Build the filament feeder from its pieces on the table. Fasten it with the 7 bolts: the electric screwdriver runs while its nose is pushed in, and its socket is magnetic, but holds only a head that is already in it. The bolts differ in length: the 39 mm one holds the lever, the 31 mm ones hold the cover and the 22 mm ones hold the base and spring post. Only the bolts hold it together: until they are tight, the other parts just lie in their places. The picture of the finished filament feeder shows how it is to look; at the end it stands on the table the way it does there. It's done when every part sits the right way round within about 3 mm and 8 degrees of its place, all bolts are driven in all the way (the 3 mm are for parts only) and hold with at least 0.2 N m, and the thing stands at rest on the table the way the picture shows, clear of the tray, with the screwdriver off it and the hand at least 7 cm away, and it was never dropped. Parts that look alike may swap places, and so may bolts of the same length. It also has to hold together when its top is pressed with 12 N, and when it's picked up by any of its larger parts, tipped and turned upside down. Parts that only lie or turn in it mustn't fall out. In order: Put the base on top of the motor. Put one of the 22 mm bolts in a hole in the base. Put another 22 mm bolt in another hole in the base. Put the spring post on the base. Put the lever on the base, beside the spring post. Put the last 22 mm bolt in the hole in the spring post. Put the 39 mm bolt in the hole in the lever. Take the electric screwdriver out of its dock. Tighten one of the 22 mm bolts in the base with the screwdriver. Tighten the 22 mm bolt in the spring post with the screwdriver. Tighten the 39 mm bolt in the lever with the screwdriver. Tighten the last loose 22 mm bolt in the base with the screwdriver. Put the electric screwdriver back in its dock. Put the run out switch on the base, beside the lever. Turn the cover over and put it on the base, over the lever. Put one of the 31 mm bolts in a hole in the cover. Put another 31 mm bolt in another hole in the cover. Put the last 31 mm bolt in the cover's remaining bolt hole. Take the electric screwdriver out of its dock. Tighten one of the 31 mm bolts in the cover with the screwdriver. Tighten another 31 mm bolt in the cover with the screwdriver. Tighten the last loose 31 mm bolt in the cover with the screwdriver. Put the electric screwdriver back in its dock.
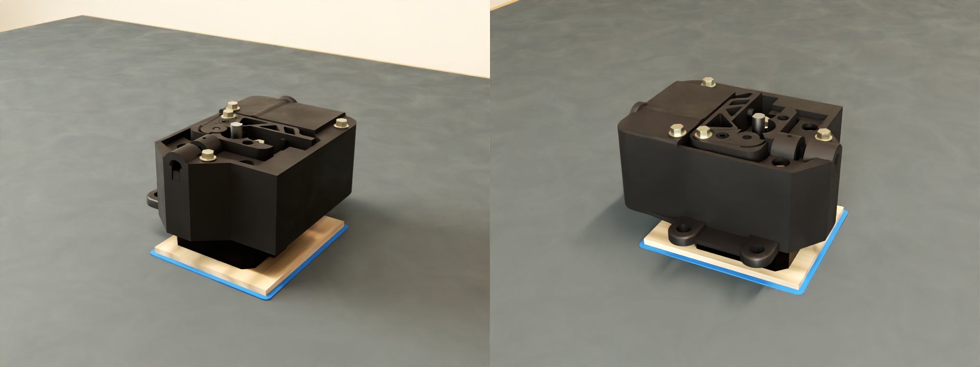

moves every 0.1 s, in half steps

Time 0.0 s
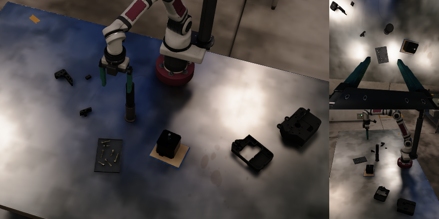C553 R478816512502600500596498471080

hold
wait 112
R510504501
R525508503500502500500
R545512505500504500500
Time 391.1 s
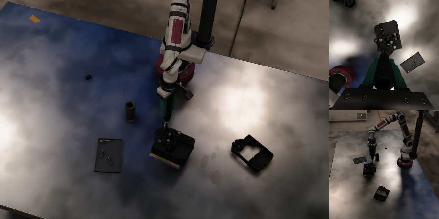C553 R524842510500600498427499432032

hold
hold
hold
hold
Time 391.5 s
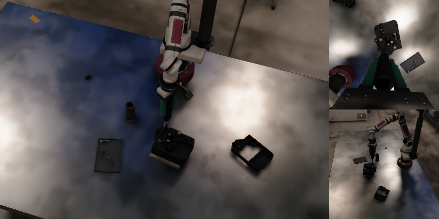C553 R524842510500600498427499432032

hold
hold
hold
hold
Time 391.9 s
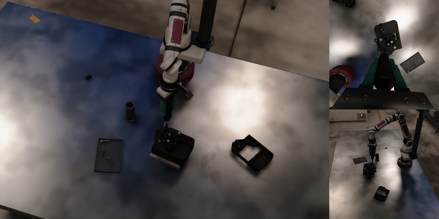C553 R524842510500600498427499432032

hold
hold
hold
hold
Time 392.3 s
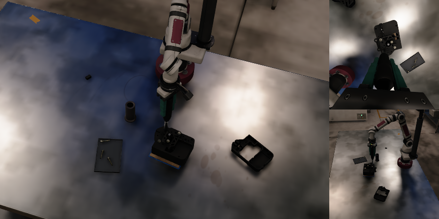C553 R524842510500600498427499432032

hold
hold
hold
hold
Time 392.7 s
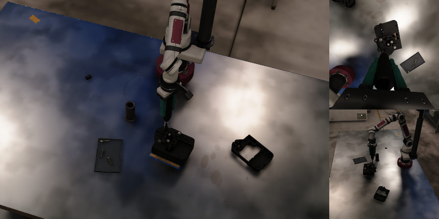C553 R524842510500600498427499432032

hold
hold
hold
hold
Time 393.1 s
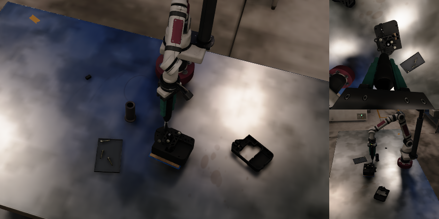C553 R524842510500600498427499432032

hold
hold
hold
hold
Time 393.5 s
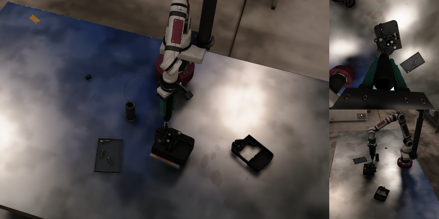C553 R524842510500600498427499432032

hold
hold
hold
hold
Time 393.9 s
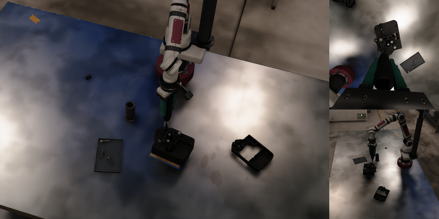C553 R524842510500600498427499432032

hold
hold
hold
hold
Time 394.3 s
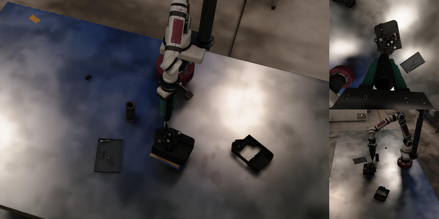C553 R524842510500600498427499432032

hold
hold
hold
hold
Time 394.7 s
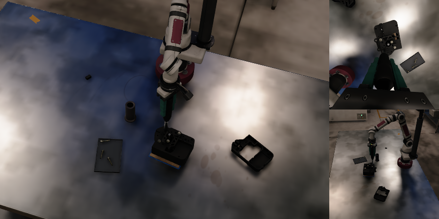C553 R524842510500600498427499432032

hold
hold
hold
hold
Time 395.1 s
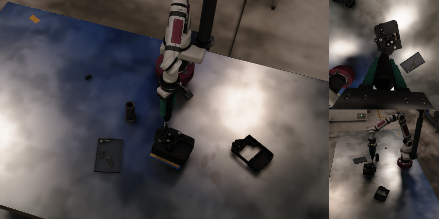C553 R524842510500600498427499432032

hold
hold
hold
hold
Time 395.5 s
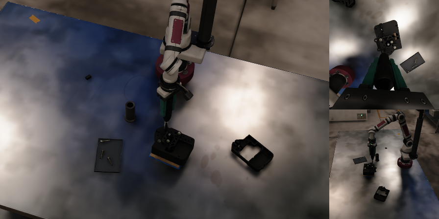C553 R524842510500600498427499432032

R498512500
R498508500
R498502500
R500496500
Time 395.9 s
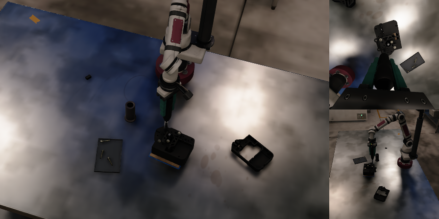C553 R524842510500600498427499432032

R500488500
R498482502
R493476507500496500500
R485476512500490502500
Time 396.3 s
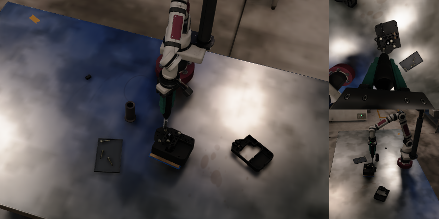C553 R523838511500600497428498430032

R476480519500484500500
R467486528500478500500
R452492538502470500500
R440494550502460500500
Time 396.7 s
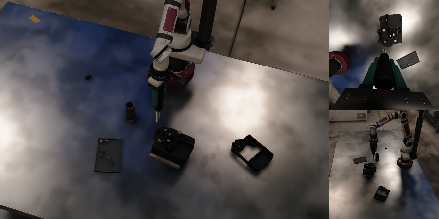C553 R514836517501600497443498418032

R431494559500452500500
R425496564500450502500
R421498564502450502500
R427502559502452502500
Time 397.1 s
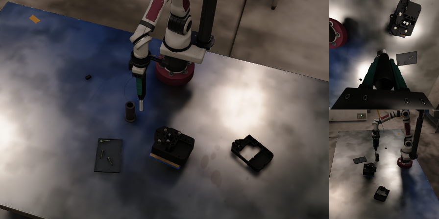C553 R497835530502600497477497403032

R440510550502460502500
R456520538502470502500
R475534523502482502500
R487544510502490502500
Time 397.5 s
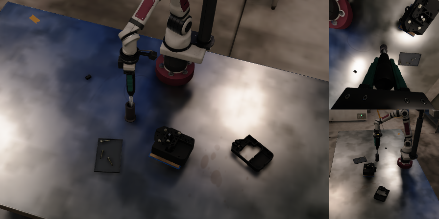C553 R489841537502600498495498400032

R494552503
R498550500
R500548500
R500538500
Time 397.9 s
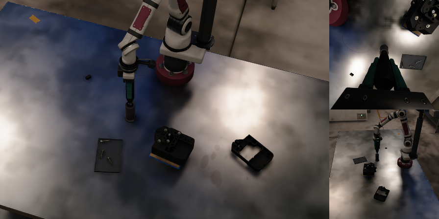C553 R489853537502600498497499400032

R502526500
R502514500
hold
hold
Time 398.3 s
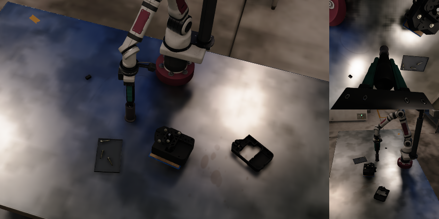C553 R489855537502600498496498400032

hold
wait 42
R500500500498500500500
R500504500
R500506502
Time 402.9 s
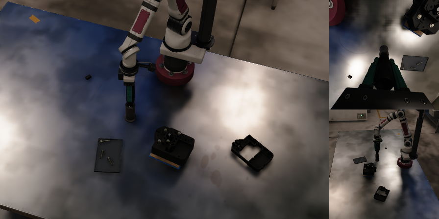C553 R489856537502600497497497400032

R500506500
R500504500
R500504500
R500504500
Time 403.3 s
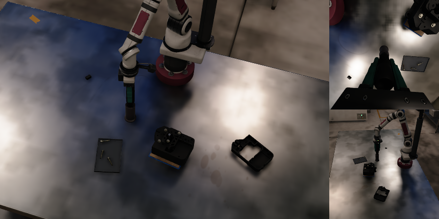C553 R489858537502600497496497400032

R500504500
R500504500
R500504500
R500504500
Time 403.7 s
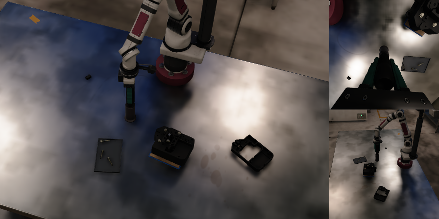C553 R489859537502600497497497400032

R500504500
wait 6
R500502500500500500514
hold
hold
hold
hold
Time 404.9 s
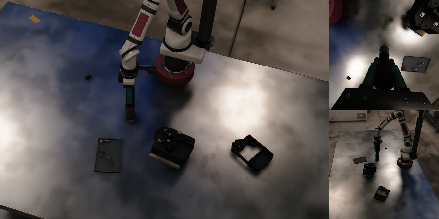C553 R489859537501600497496497400032

hold
hold
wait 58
R500498500
R500494500
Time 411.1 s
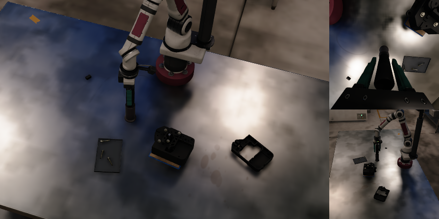C553 R489859537501600497497497400046

R500484500
R502472500
R500462500
R498452500
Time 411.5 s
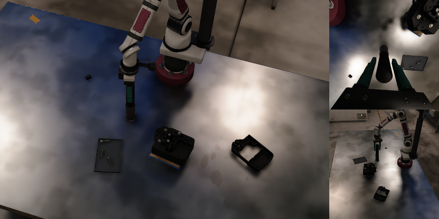C553 R489854537501600497496497400046

R498446500
R500446500
R500450500
R498456500502498500500
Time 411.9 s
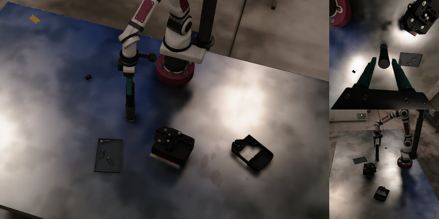C553 R489842537501600497497497400046

R495460505502494500500
R491462509500488502500
R486466516500480504500
R479470523503470506500
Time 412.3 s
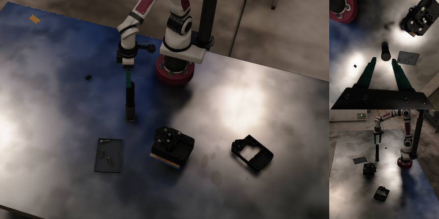C553 R487834539500600497506497400046

R473476529505462505500
R466484534507454507500
R462492539509448509486
R461502541509444509500
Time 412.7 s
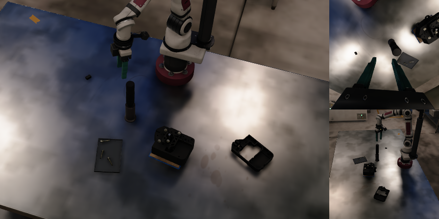C553 R479830545495600500538502408046

R457510544511444509500
R457516546513442508500
R457522546517442508500
R457528546519442508500
